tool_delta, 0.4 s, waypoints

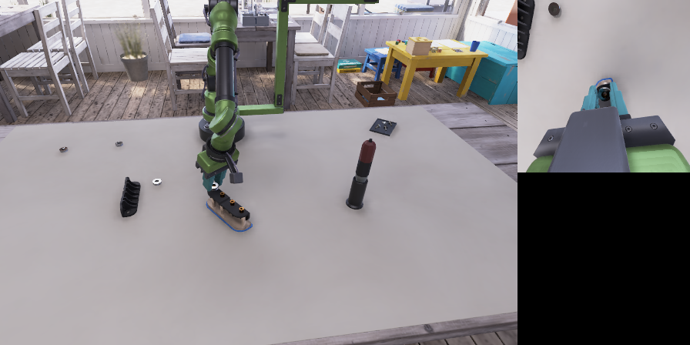R -117 534 674, -23 94 25, 74 0 68, 24. Camera 604, 1 60 80, 100 -1 0

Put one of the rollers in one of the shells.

R498500507500500500476
